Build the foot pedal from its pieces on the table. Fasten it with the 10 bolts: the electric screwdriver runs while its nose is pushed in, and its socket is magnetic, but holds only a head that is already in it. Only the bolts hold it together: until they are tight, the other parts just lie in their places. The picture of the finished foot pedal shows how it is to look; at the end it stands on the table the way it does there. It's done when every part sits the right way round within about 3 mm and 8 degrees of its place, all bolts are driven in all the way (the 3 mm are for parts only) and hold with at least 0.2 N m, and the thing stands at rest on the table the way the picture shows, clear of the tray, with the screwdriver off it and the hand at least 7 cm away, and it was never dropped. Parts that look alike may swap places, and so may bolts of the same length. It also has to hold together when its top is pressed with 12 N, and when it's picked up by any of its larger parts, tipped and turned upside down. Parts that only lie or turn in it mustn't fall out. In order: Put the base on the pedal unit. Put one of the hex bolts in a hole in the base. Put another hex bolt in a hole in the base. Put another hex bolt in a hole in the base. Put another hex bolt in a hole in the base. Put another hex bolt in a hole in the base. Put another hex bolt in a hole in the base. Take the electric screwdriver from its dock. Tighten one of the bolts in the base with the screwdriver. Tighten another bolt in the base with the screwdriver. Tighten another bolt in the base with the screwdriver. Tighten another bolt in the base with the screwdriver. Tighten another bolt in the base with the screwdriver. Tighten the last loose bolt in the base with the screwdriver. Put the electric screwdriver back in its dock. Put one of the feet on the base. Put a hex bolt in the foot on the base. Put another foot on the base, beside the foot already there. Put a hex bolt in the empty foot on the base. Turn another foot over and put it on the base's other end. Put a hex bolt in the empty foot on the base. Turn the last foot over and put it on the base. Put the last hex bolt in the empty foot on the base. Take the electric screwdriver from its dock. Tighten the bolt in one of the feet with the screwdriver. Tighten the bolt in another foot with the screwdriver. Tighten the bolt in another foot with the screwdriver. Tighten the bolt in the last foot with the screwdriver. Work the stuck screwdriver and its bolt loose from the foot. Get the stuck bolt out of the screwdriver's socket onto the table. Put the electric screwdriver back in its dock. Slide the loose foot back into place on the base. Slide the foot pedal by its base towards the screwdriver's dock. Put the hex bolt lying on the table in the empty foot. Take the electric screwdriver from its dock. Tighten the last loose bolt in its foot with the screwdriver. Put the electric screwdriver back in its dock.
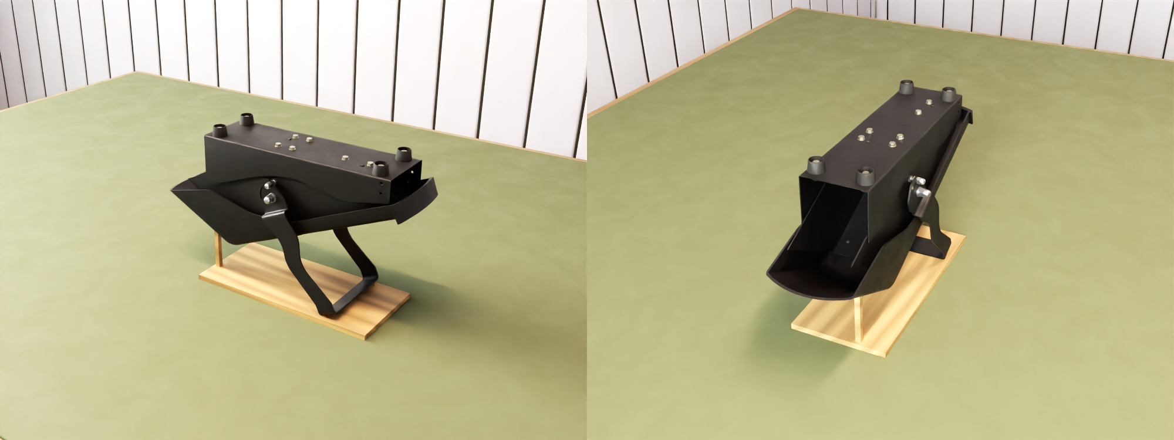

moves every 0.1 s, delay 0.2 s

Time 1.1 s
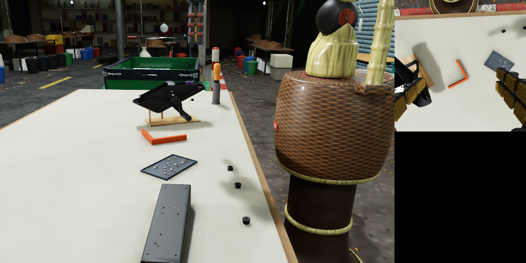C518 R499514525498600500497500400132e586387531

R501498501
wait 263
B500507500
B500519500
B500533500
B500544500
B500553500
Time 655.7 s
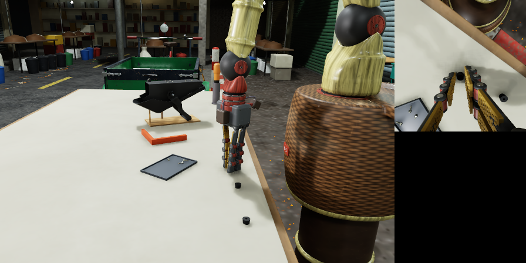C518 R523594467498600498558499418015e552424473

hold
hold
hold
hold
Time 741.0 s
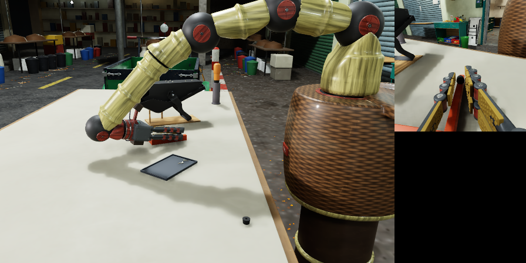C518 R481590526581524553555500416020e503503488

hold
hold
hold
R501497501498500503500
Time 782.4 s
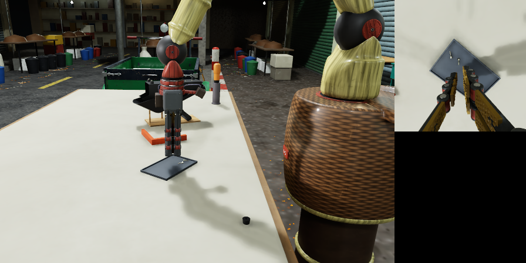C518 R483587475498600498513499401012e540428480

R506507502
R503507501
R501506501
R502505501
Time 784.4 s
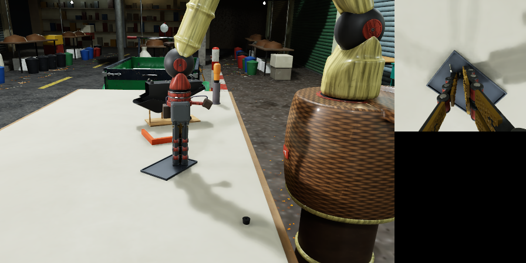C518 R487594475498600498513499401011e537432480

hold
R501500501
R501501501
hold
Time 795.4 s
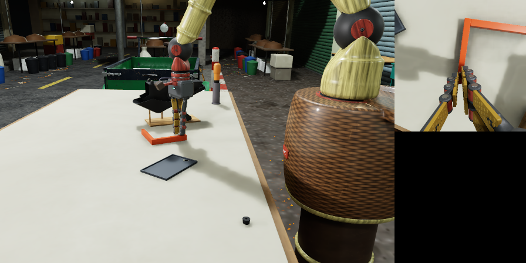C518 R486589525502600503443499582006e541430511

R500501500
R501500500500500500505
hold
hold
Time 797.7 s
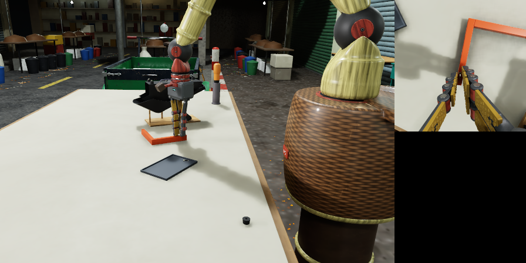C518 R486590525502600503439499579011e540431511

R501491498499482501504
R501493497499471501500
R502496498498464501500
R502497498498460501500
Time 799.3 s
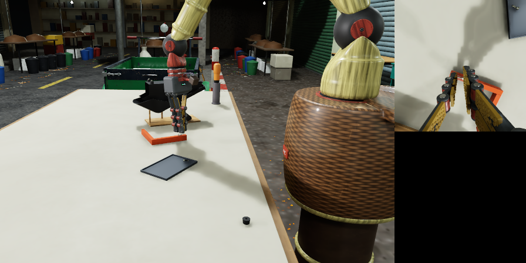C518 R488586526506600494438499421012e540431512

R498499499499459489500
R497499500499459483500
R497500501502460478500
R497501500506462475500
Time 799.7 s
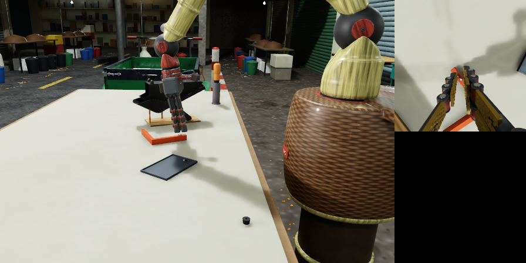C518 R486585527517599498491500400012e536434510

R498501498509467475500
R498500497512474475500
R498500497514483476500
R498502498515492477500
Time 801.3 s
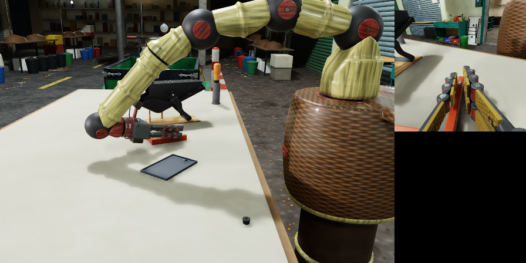C518 R481588526581525552554500416012e503501488

hold
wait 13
R502501501
R502502501
R502503501
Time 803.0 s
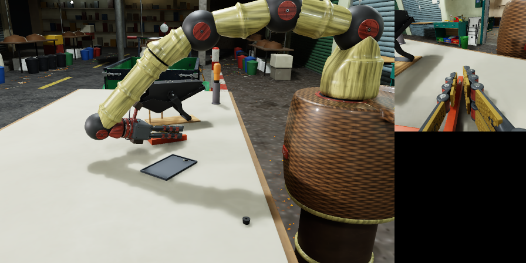C518 R481588526581525552554500416012e503502488

R501501501
R501501501
hold
hold
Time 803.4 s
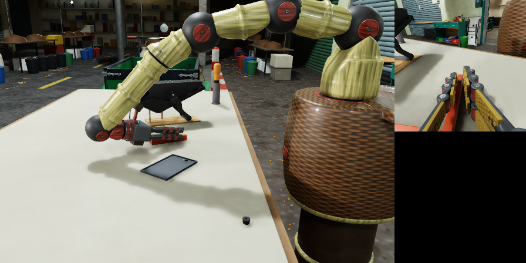C518 R481590526582524552554500416012e503503488

R501499501500500500488
hold
hold
hold
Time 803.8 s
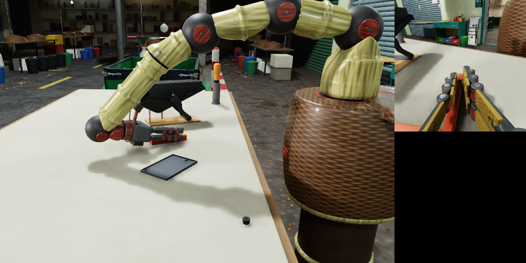C518 R481590526582524552554500416012e503504488

hold
hold
hold
hold
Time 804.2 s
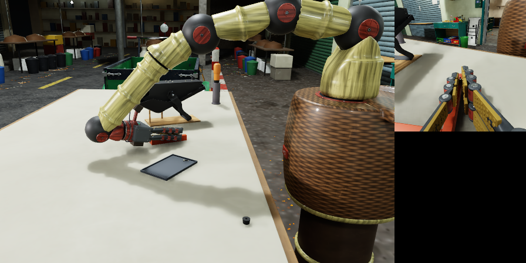C518 R481590526582524553554500416006e503504488

hold
hold
hold
hold
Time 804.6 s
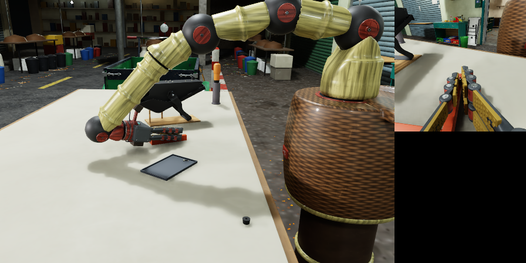C518 R481590526582524552554500416006e503504488

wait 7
R501498501
R501494501
R501488501499500502500
R501479505497501505500
R502471509495502508500
R501465516492503513500
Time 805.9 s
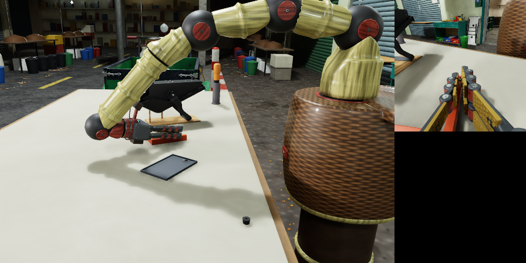C518 R481588526581526552554500416006e503502488

R502462520489505517500
R502458524487508520500
R502456527487510522500
R502454529487512523500
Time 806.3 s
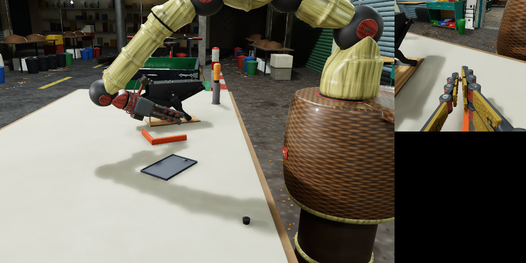C518 R482575532577546544550500414006e507478493

R503454530488514523500
R504454533489516523500
R505456535490518524500
R507461540492520524500
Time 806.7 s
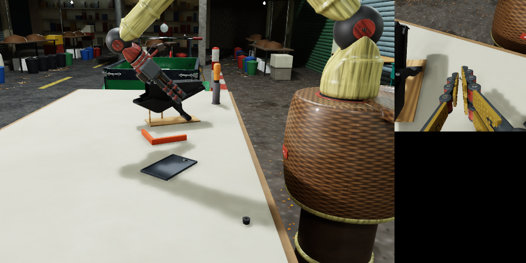C518 R483559543563574522535498406006e520448506

R508467545494522524500
R509476551496524523500
R509484556498526523500
R510491559500528521500
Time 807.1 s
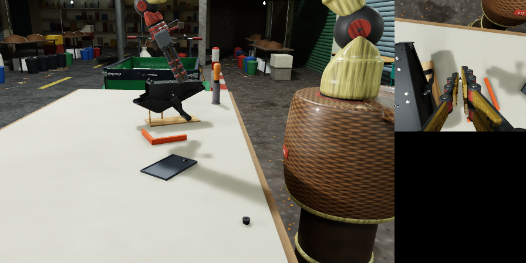C518 R486545560538593499509496400006e539428520

R511495560502530519500
R512496559504531516500
R512497558505532514500
R510498551505529510500
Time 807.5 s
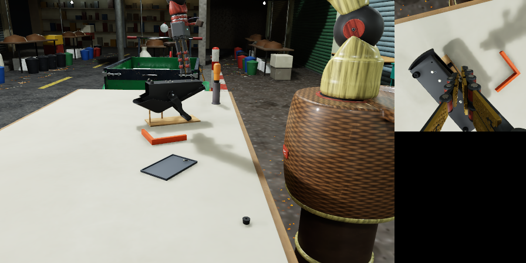C518 R491543583508599490471493405006e554421532

R508501542504525506500
R505504528503518503500
R502505516503511502500
R501503505502505501500
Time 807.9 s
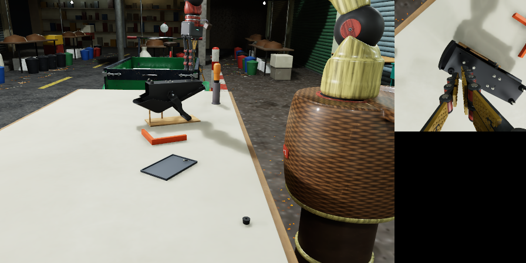C518 R495543603493600495438492422006e562421540

R501500500
hold
hold
hold
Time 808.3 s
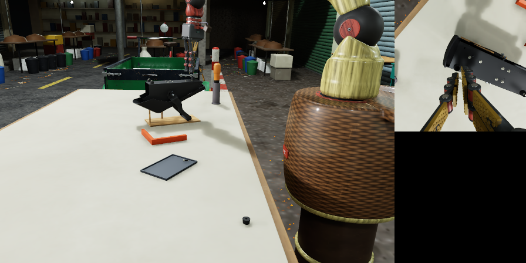C518 R495545606491600498433492426006e562422542

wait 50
R504499497
R508500495
R511502494
R511504495
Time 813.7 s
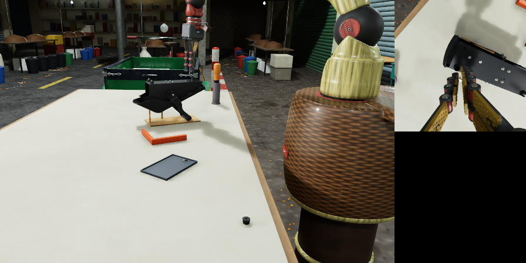C518 R495545605491600497433492426006e562422542

R508506496
R505506498
hold
R501500499
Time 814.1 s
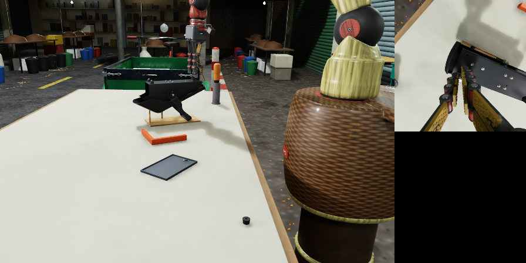C518 R499547604491600497433492426006e564421541

hold
hold
hold
hold
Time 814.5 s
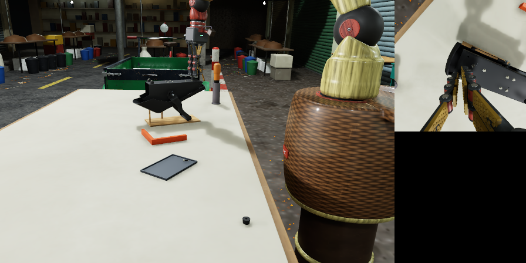C518 R499548604491600497433492426006e564421541

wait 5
R501499499
R500500499
hold
hold
R501499498
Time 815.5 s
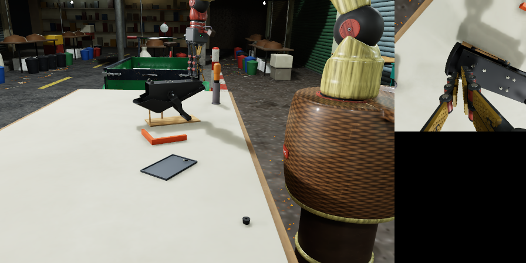C518 R499548604491600497433492426006e563421541

hold
R501499499
R501499499
hold
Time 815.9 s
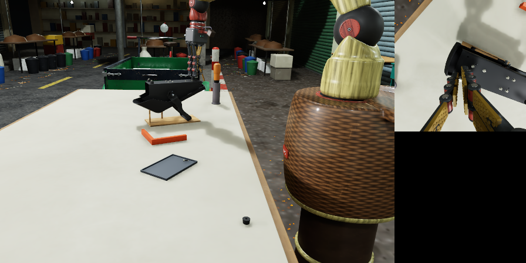C518 R499549604491600497433492426006e563421541

R501498499
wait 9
R502499499
hold
R502499500
R500499500
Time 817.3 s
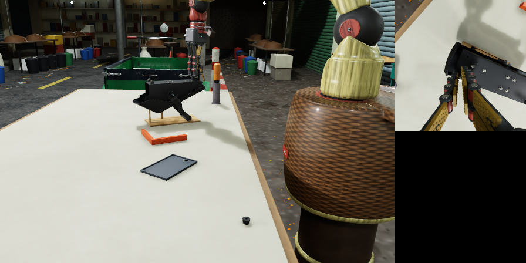C518 R499549604491600497433492426006e563422541

hold
R499499498
R500499497
R501499496
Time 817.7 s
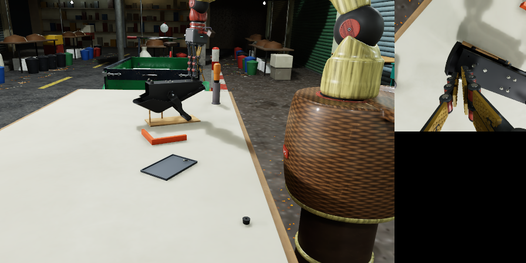C518 R499549604491600497433492426006e563422542

R502499497
R503499498
R503499499
R503500500
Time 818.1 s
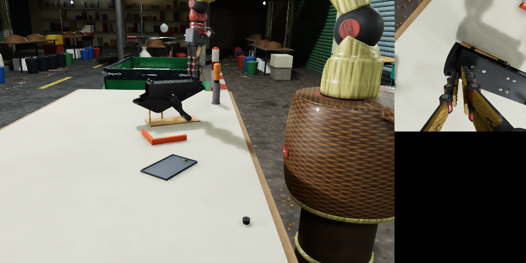C518 R499550603491600497433492426006e563422541

R502500501
hold
R501499501
R500499499
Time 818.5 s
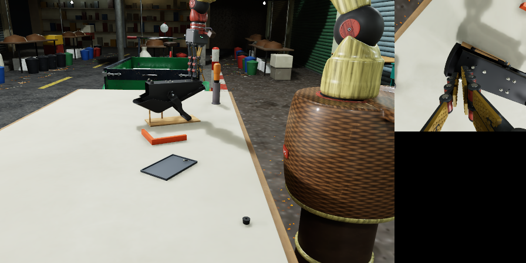C518 R499550603491600497433492426006e563422541

hold
R500499498
hold
hold
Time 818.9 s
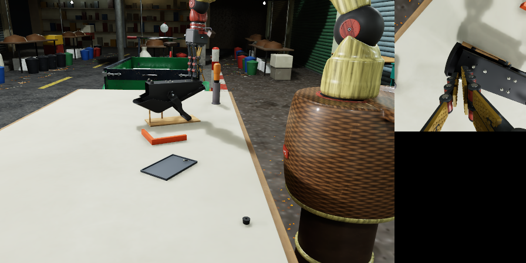C518 R499550604491600497433492426006e563422542

hold
hold
hold
R501499499
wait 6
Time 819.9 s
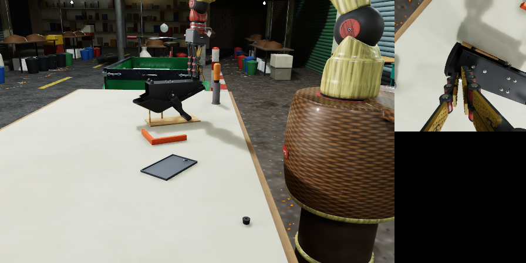C518 R499550604491600497433492426006e563422541

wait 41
R501498499
R502497500
hold
R501497500500500500514
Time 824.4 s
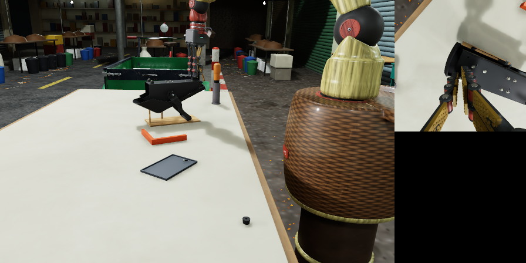C518 R499550604491600497433492426006e563422541

R501498499500500500505
hold
hold
hold
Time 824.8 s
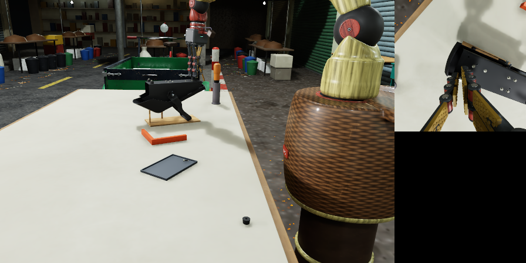C518 R499549604491600497433492426006e563422542

hold
R501498499
R501496499
R502493499
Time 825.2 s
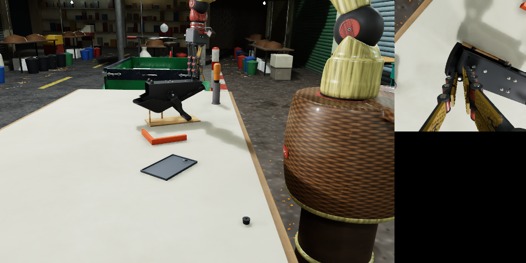C518 R499549604491600497433492426011e563422542

R502489498
R502486496
R502484489500499500500
R503484479500498500517
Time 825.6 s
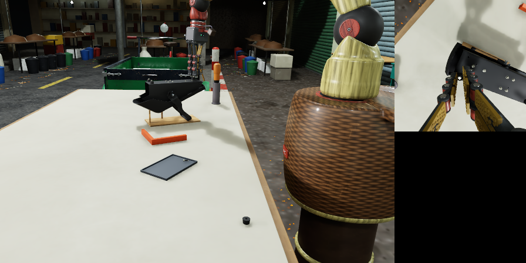C518 R499547604491600497433492426011e564421541

R505488465500497500500
R506492453501496500500
R507496445501495499500
R506498441500494499500
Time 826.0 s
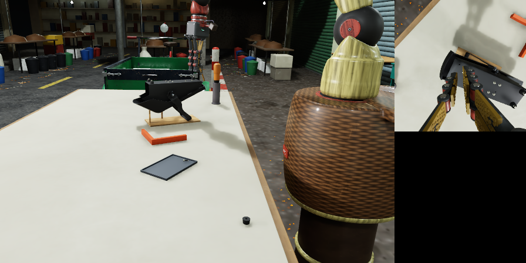C518 R500542594491600497435492424011e567416535

R506500439499494499500
R506501439499494499500
R508500438500495499500
R509499438500495500500
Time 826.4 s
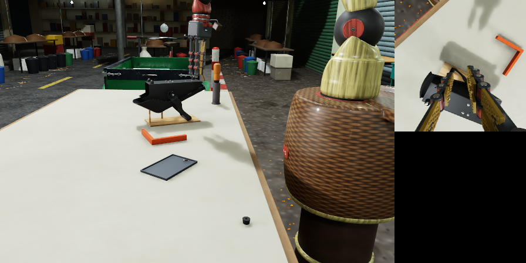C518 R502542571493600498441494419028e571409523

R509500438499494500500
R508501439499494500500
R507503439499494499500
R508505438499495499500
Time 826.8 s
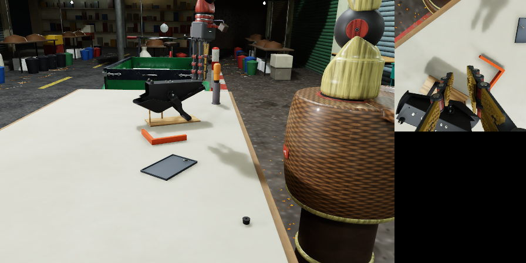C518 R505543547493600498448495415028e576405510

R508506439499495499500
R507507441499494500500
R507507442499494500500
R506509441499494500500
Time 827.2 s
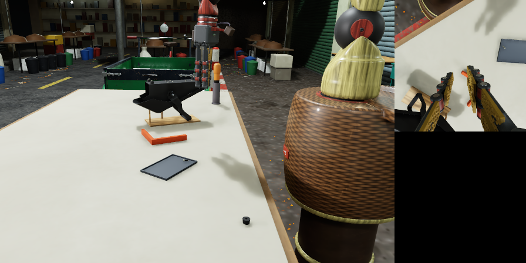C518 R507545522495600498454496411028e580402501

R506509440499495500500
R507510440499495500500
R509511441499494499500
R509511441499494499500
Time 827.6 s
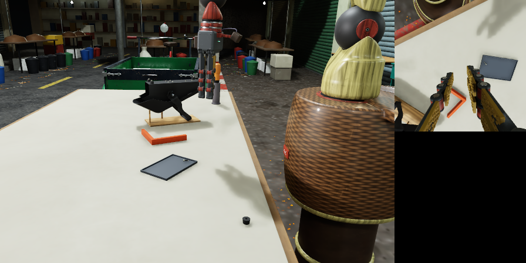C518 R509549499495600499461497408028e581402493

R508512441499494500500
R506513441499495500500
R506515442499495500500
R506517442498495500500
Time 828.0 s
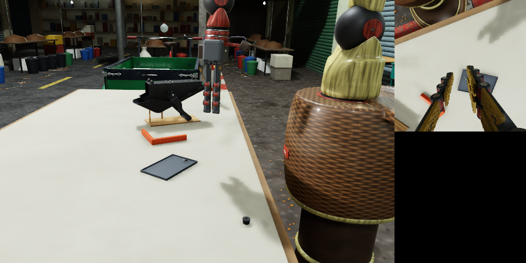C518 R512555475495600500469498405028e579403485

R507518442498494500500
R507519442499494499500
R507519442499494499500
R507519443499495500500
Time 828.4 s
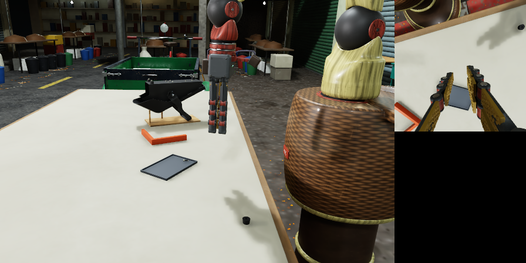C518 R514562452496600500476499403028e574407475

R508520444498495500500
R508520444498494500500
R508521444499494500500
R507520445499494500500
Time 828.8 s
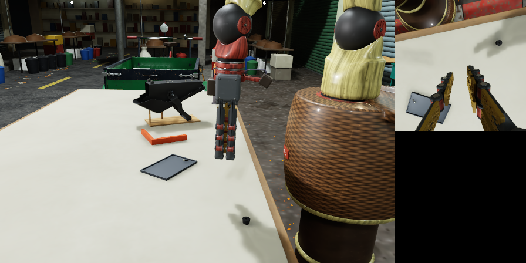C518 R517570429497600500483499401028e568413462

R506519450499495500500
R505517457499496500500
R503514469
R502511481499498500500
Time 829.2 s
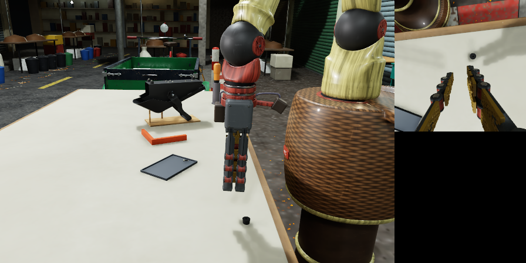C518 R519579408497600500491500400028e565421447

R501506492
hold
hold
R500498501499500500500
